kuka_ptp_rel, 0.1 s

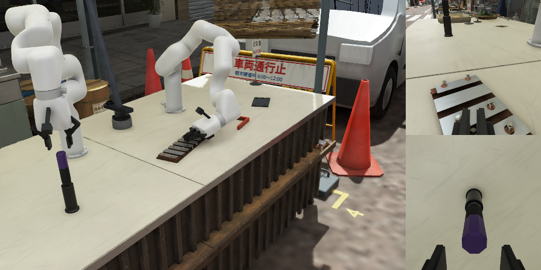R joints 19 -6 -51 116 -5 68 12, 435 -587 257, 0 0 -100, -68 -73 0, 54. L joints -16 45 31 118 69 62 -153, 455 7 57, -25 -95 -21, -97 26 0, 6. Camera 1492 -1143 757, -58 70 -41, 78 63 -3

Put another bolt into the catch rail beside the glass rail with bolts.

L: PTP_REL {A1 0.02, A2 0.08, A3 -0.02, A4 -0.03, A5 -0.01, A6 -0.02, A7 -0.04}
L: GRIP(0.0)
